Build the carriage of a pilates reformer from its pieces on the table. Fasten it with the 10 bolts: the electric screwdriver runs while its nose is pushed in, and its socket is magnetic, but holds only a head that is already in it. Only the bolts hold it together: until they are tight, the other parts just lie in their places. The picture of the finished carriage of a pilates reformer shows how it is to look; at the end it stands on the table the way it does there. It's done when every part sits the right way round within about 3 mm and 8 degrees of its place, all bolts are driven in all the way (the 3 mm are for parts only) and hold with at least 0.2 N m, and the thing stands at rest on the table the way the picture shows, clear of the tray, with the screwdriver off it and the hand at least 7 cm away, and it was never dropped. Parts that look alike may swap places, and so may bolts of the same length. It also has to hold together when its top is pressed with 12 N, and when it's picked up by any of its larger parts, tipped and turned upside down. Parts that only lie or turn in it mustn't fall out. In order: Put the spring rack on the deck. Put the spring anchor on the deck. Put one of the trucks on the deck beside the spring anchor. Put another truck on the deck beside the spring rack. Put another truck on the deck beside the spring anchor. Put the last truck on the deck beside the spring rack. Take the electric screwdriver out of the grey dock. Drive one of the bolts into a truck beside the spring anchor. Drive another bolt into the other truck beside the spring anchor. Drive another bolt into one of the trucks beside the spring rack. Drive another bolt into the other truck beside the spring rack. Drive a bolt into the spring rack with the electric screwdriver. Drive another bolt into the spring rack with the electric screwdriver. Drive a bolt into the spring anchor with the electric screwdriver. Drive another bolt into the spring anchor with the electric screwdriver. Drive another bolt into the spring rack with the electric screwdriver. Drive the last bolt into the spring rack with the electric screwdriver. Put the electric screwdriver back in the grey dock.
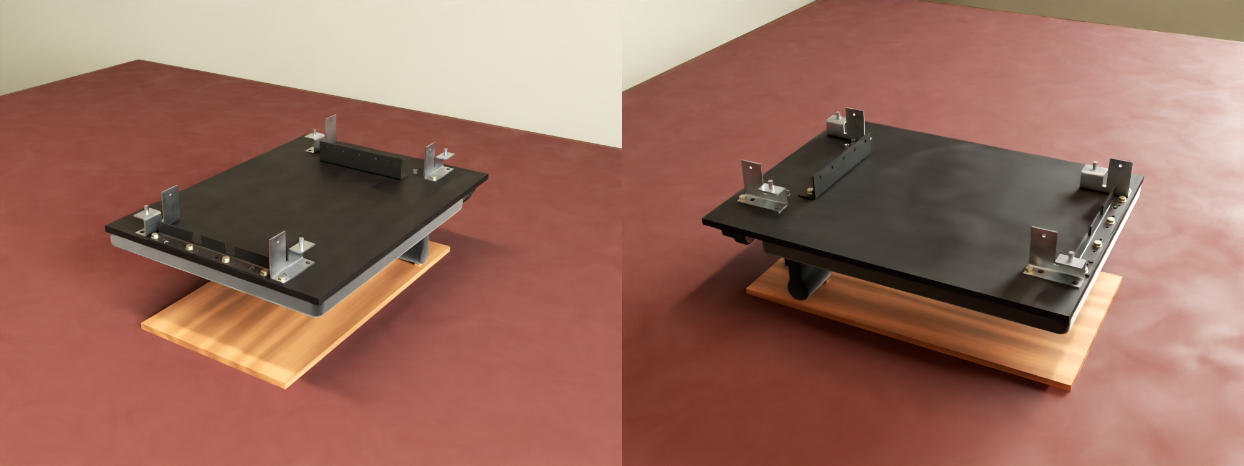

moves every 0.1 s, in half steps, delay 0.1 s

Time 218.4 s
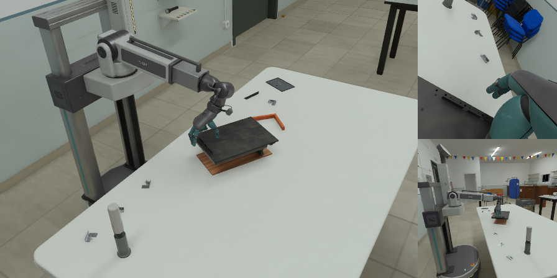C534 R481738605507600501406506466089t515495622i524598620m506600623r491531578l482532571e482683631

R529482578501472502500t500510500i500493502m500489500
R535484588500466500500t500511500i500492501m500489500
R536488595500464500500t500509500i500489501m500489500
R535490597500464500500t500507500i500489500m500495500
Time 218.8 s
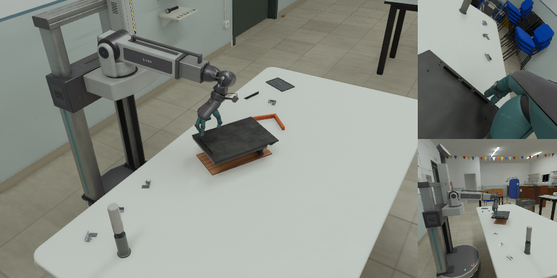C534 R487734621505600501415505448066t515507622i524590623m506587623r491531578l482532571e484680648

R535492597500464500500t500506500i500495500m500495500
R537494596500464500500t500505500i500496500m500496500
R537496596500464500500t500501500m500498500
R537498596500466500500t501510498i499490499m500491498r500499497l501500498
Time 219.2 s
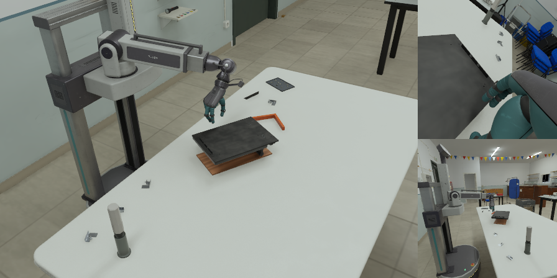C534 R495733642504600501432504427049t515515622i524580623m506579623r491531578l482532571e485679670

R535502597503464501500t502525493i498482498m500484496r501499496l502499496
R537504596503464501500t503536487i498478496m500479493r501499496
R537504596500464500500t499494502i501506501m500506502r500500502l500501502
R537506596500464500500t498481505l499501503
